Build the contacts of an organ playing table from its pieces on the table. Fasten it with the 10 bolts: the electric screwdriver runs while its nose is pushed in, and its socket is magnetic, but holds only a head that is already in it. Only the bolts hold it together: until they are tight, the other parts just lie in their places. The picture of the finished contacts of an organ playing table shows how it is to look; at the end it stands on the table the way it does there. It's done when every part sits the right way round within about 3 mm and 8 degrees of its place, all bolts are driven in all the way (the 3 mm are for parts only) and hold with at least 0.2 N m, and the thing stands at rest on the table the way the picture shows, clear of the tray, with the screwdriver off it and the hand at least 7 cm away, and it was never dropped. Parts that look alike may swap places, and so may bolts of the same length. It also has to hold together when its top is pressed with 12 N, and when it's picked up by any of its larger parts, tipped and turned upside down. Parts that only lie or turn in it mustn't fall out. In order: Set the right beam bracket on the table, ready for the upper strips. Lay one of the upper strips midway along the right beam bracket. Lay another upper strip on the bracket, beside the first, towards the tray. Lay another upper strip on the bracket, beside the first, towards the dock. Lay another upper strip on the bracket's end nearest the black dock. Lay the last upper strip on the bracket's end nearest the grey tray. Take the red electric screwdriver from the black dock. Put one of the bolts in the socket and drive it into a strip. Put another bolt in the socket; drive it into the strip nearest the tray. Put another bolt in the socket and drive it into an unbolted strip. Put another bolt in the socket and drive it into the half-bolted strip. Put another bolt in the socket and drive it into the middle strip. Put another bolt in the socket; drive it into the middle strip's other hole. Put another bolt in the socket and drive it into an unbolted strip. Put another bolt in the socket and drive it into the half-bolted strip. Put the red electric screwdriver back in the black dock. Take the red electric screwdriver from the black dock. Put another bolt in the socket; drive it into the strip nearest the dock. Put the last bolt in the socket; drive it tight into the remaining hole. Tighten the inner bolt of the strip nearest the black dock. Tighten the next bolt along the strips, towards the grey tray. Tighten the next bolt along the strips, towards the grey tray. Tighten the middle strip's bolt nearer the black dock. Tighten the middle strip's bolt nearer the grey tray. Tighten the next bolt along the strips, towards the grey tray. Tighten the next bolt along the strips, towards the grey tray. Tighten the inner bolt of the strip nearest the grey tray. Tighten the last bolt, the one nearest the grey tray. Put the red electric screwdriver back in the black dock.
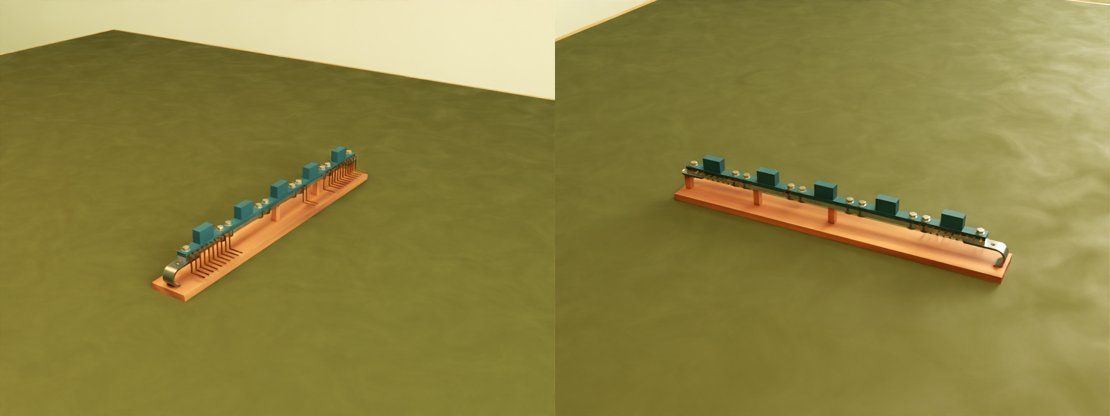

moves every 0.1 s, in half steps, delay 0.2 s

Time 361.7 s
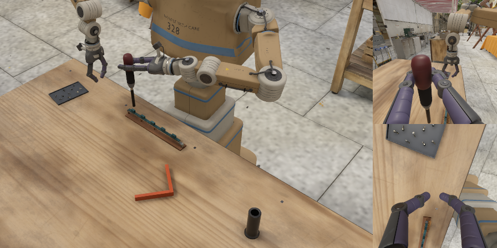C542 R411764624506600498556499583018t500482646i500517647e386674664 L448713574410510543543498590020t500494651i500458656e568710531

Lt500450460
Lt500449459
Lt500450460
Lt500449459
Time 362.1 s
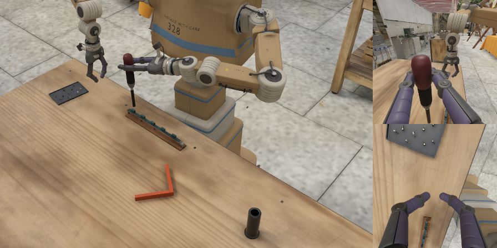C542 R411764625506600498556499583018t500482646i500517647e386674664 L448713574410510543543498590019t500494651i500458656e567710531

Lt500450460
Lt500449459
Lt500450460
Lt500449459
Lt500450460
Lt500449459
Lt500450460
Lt500449459
